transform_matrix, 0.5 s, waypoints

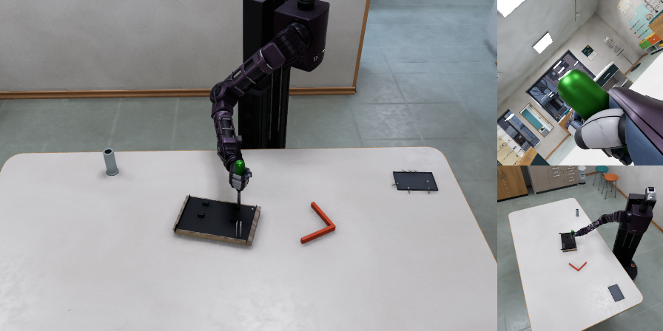R 199 -608 194, 99 -11 7, -12 -98 13, 0, tips 30 53 86, 16 30 58, 4 29 58, -8 26 55, -18 25 53. Base. Camera 819 -1646 1328, -39 64 -66, 85 53 1
matrix: -0.053 -0.121 0.991 0.199 0.136 -0.984 -0.113 -0.608 0.989 0.129 0.068 0.194; gripper: 0.000; thumb: 0.030 0.053 0.086; index: 0.016 0.030 0.058; middle: 0.004 0.029 0.058; ring: -0.008 0.026 0.055; little: -0.018 0.025 0.053
base: 0.000 0.000 0.000

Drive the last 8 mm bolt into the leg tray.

matrix: -0.063 -0.127 0.990 0.199 0.134 -0.984 -0.117 -0.608 0.989 0.125 0.079 0.190; thumb: 0.029 0.055 0.085; index: 0.018 0.039 0.045; middle: 0.005 0.039 0.049; ring: -0.009 0.036 0.045; little: -0.018 0.033 0.040
